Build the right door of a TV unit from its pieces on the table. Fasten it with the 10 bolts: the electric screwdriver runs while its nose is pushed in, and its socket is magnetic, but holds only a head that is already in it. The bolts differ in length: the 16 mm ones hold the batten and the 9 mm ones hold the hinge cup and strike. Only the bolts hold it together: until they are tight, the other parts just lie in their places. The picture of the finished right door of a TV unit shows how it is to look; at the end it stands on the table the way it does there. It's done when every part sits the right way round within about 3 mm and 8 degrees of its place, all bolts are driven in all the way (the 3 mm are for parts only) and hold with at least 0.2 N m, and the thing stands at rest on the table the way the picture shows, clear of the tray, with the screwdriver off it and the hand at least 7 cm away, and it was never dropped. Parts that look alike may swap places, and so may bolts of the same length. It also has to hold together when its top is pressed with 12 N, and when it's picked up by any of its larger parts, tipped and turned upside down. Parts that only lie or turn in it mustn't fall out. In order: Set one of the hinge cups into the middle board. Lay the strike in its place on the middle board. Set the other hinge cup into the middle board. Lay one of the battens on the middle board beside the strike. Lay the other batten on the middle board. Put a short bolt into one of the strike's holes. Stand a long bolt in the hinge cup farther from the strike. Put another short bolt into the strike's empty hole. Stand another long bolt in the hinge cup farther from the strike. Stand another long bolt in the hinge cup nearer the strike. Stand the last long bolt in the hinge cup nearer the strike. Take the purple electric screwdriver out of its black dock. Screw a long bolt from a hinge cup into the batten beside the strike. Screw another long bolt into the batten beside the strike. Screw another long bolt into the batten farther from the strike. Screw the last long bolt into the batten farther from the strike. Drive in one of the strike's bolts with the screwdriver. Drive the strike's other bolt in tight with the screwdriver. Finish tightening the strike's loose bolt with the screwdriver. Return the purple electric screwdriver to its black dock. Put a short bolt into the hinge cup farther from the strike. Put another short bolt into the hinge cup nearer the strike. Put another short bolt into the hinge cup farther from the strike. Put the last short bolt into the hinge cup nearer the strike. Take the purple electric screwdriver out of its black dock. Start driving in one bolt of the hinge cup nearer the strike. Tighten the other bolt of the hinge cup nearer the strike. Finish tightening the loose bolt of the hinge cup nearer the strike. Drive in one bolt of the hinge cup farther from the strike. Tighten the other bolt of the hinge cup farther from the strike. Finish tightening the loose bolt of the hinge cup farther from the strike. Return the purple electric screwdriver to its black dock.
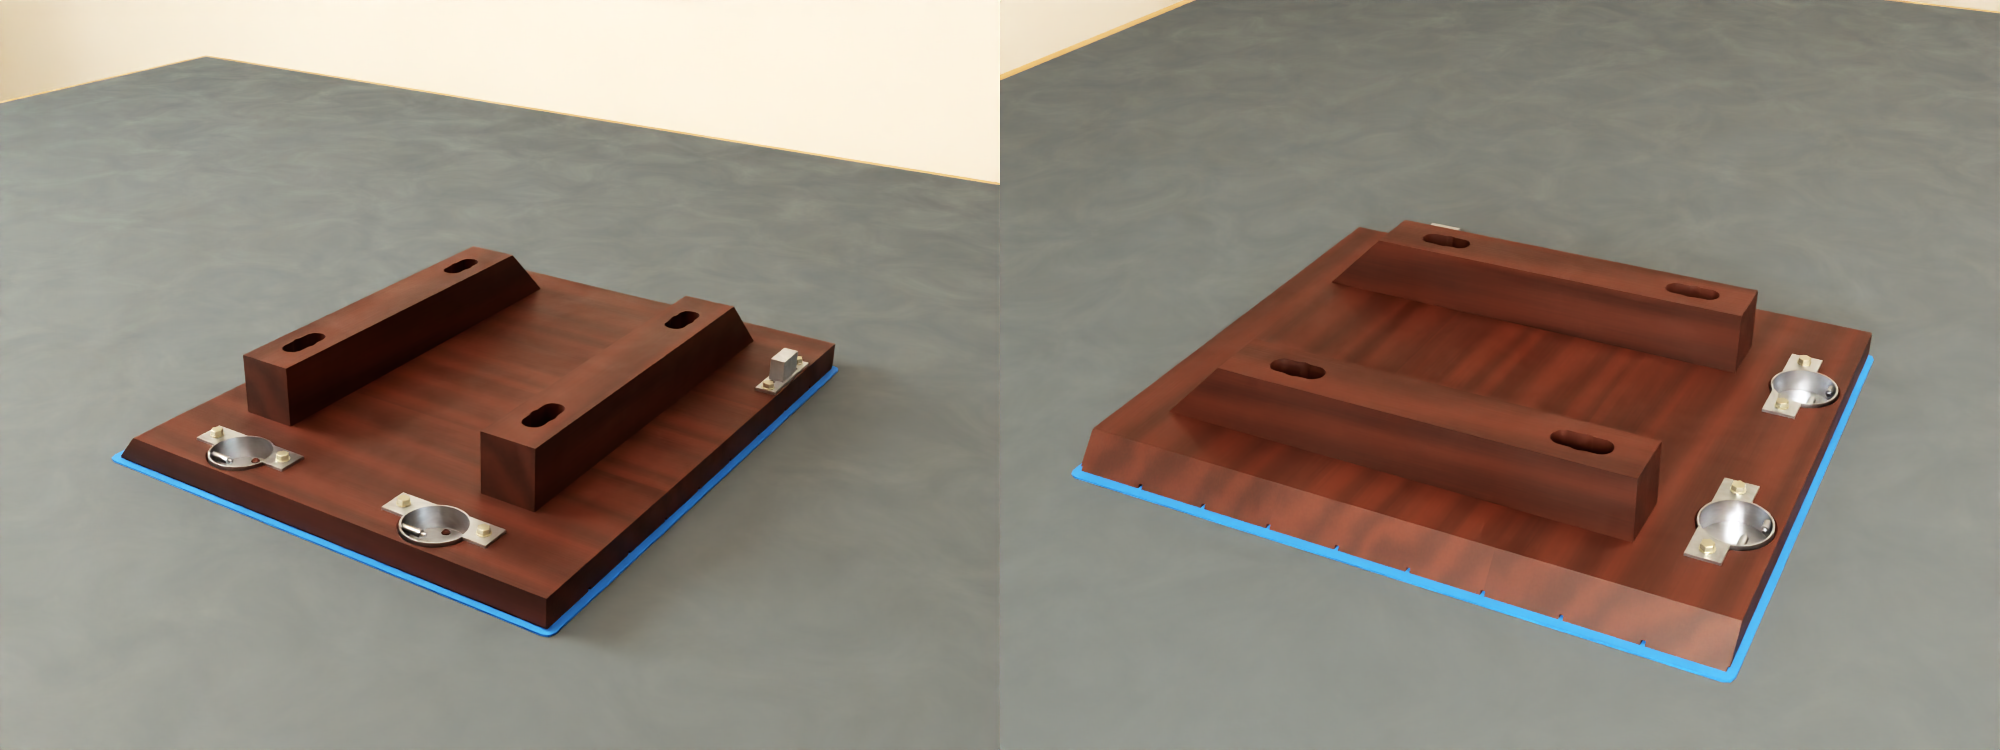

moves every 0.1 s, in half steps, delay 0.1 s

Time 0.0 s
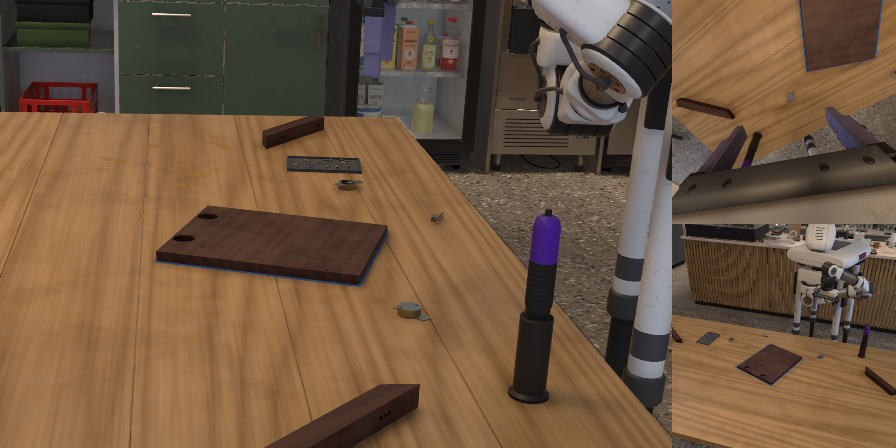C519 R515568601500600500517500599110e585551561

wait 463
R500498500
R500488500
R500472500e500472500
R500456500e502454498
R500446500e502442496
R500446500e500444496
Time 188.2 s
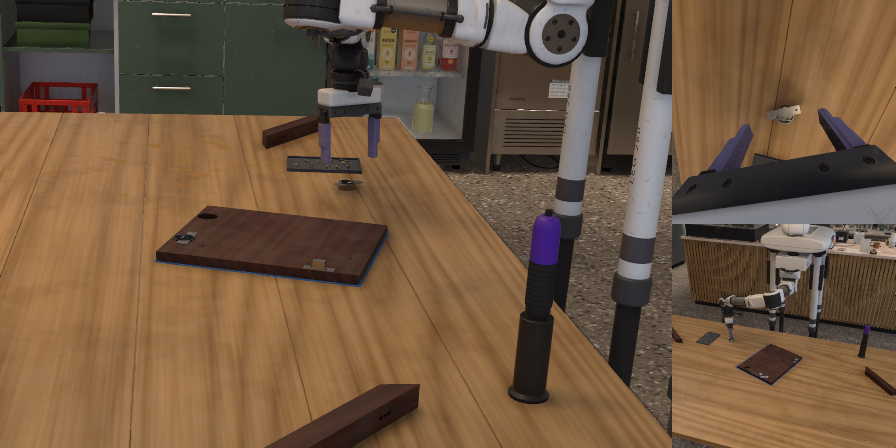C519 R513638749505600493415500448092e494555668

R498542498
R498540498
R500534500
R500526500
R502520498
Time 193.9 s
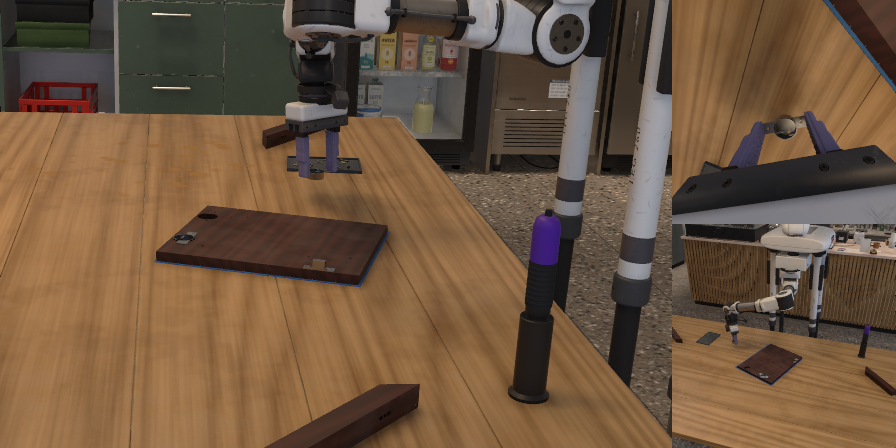C519 R496641732506600494429500429056e498555652

R432492425500474500500
R430492427500474500500
R431492431498472500500
R430492429498472502500
R430494427500472502500
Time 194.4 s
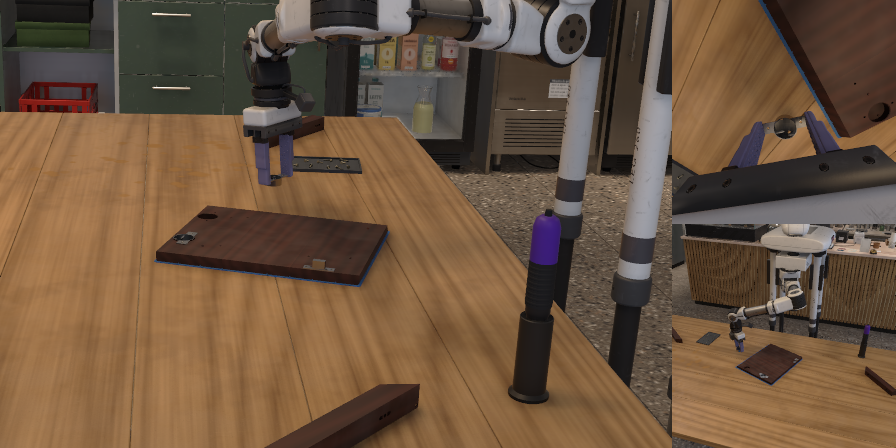C519 R478639713508600495449500414056e504553637

R432498423500474500500
R434500425500474500500
R440500429500474502500
R447500437500476506500
R455510447502480512500
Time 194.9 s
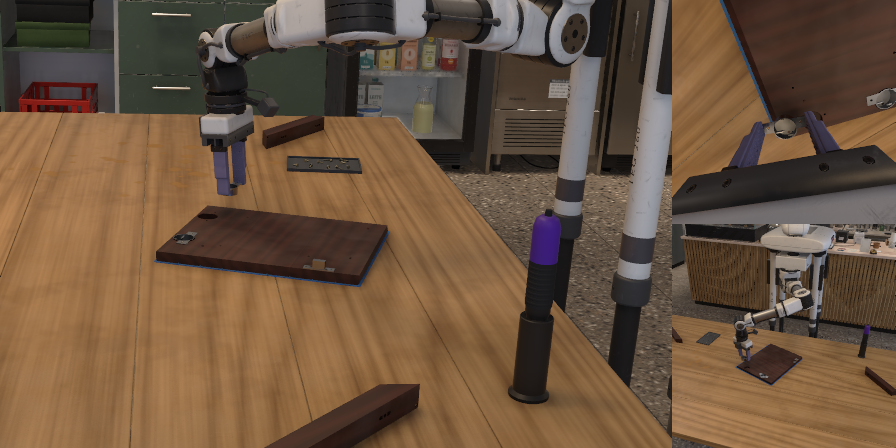C519 R461638694508600497471500404056e510553628

R463520459502486516500
R479526474502494516500
R494520492502498514500
R500512500502500510500
R500504500
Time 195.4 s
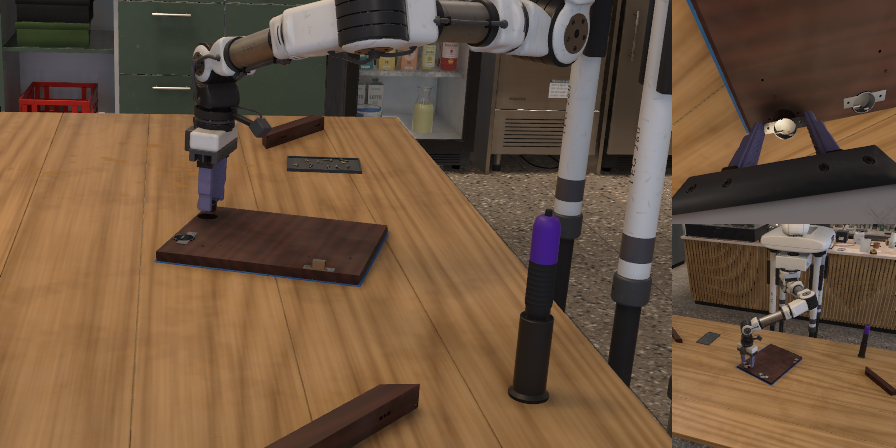C519 R455643687496600500479499402056e513555623

hold
hold
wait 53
R500502500502500500500
R500506500
R500508500502500500500
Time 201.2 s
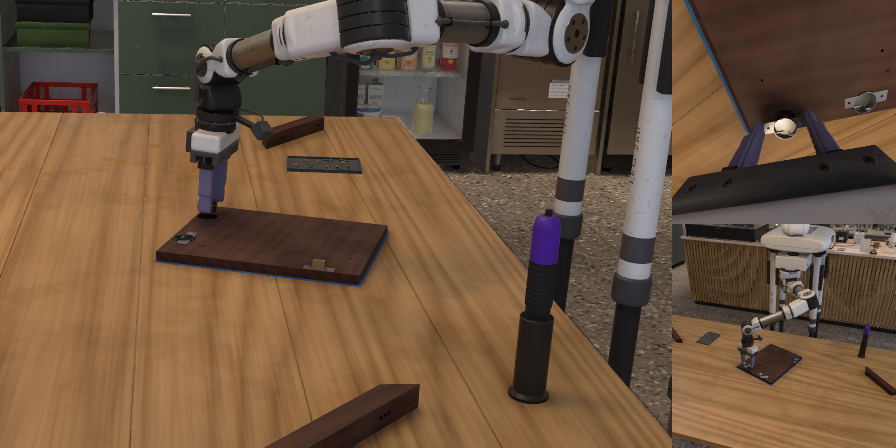C519 R455643687495600501479500402056e514555622

R500506502502500500500
R500504500
R500502500
R500502500
R500502502
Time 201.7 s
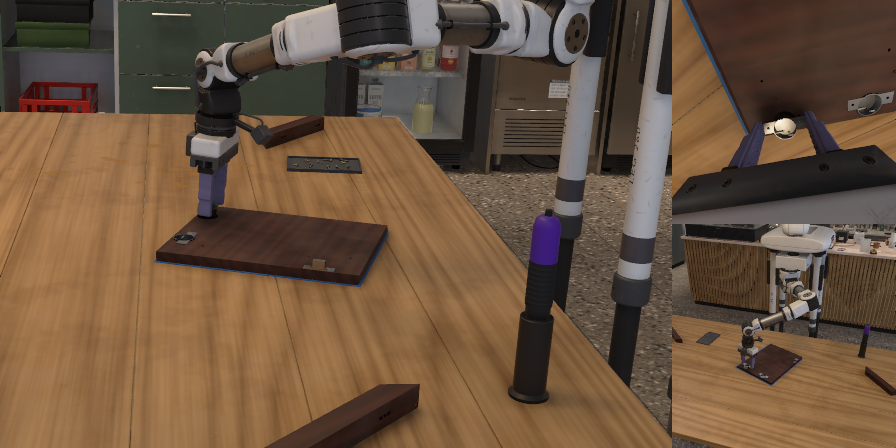C519 R455645687495600502479501402056e514556622

R500504500
hold
R500502498
R500502498
hold
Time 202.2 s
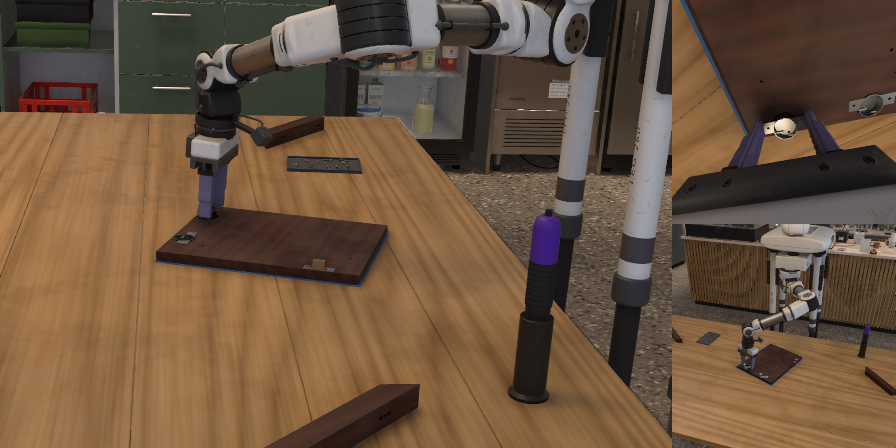C519 R455646687495600502479501402056e514557622

R502502500
hold
R502500498
R502500498
R504500500500500498500
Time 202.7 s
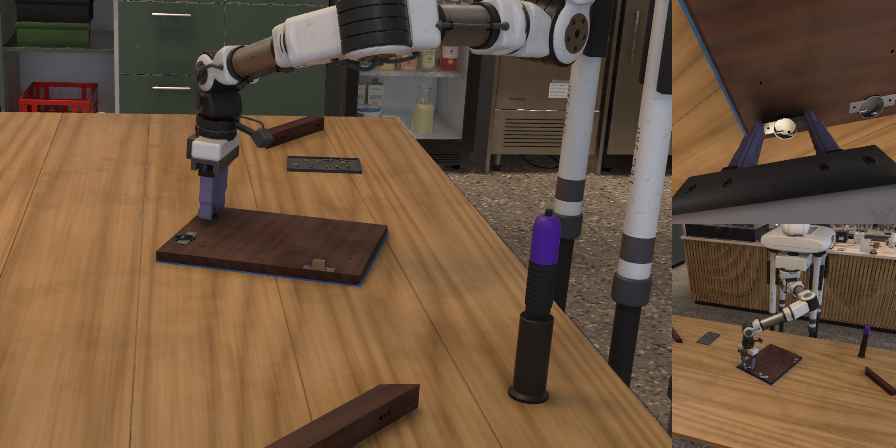C519 R455646687495600502479501402056e514557622

R502502502500500494500
R502504502498500492500
R500504500498500490500
R500502500498500490500
R500502500498500492500
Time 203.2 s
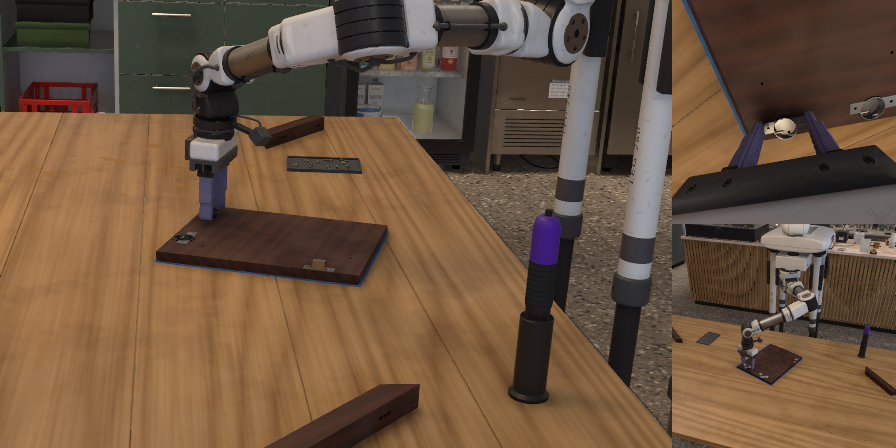C519 R456646687500600501479501402056e513557623

R498502500498500494500
R500502500500500494500
R500502500500500494500
R500502500498500494500
R500502500498500494500
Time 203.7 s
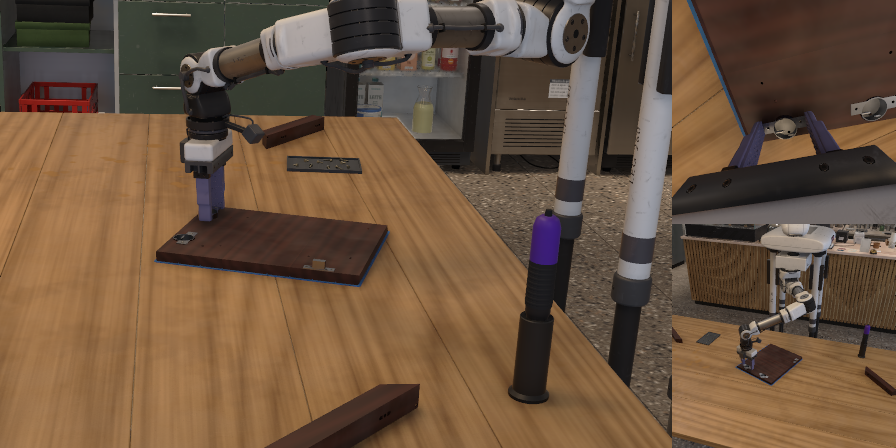C519 R456647687506600500479502402056e511559625

R500502500
R500502500
hold
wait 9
R500500500500500500515
hold
